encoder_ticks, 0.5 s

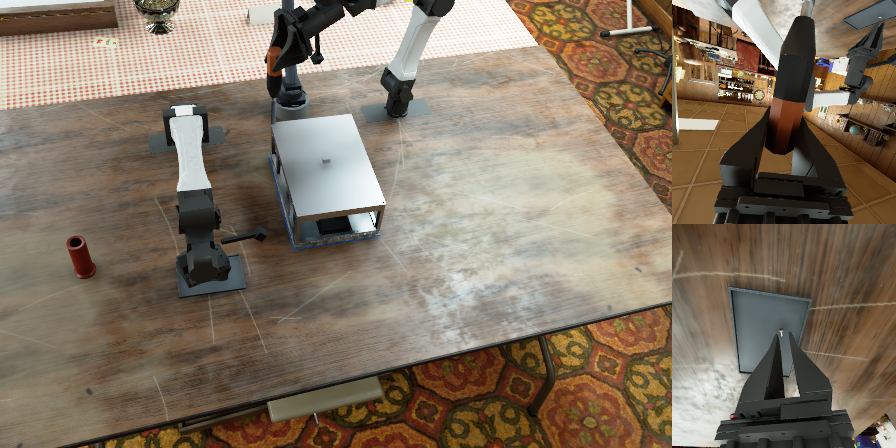R joints -4 55 45 81 89 69, 532 -292 793, 0 1 -100, 96 28 0, 14. L joints 75 -15 102 21 91 0, 172 -97 1069, 27 -91 -32, 96 28 1, 34. Camera 1401 -410 2071, -58 25 -78, 29 95 9
1999,2671,2556,2968,3064,2836,14,2900,1882,3213,2288,3087,2049,34

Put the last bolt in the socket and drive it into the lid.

1986,2708,2486,3011,3052,2799,14,2900,1882,3213,2288,3087,2049,24
